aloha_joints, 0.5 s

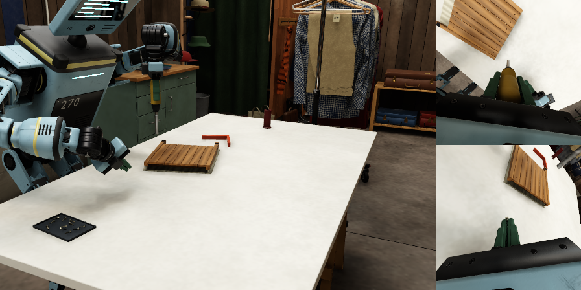R joints 90 60 -74 97 125 -58 51, 499 -204 849, -2 79 -61, 56 52 65, 2. L joints 135 3 -84 74 104 -101 -68, 508 -36 1060, 0 0 -100, 64 -77 0, 34. Torso joints 381. Base. Camera 1361 -1259 1328, -43 86 -29, 89 45 2
[2.353, 0.059, -1.473, 1.290, 1.808, -1.755, -1.179, 0.31, 1.576, 1.040, -1.300, 1.689, 2.177, -1.017, 0.891, 0.02, 0.381, 0.000, 0.000, 0.000]

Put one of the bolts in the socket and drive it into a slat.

[2.352, 0.060, -1.473, 1.291, 1.808, -1.754, -1.179, 0.22, 1.502, 0.895, -1.287, 1.663, 2.392, -0.863, 1.278, 0.00, 0.381, 0.000, 0.000, 0.000]
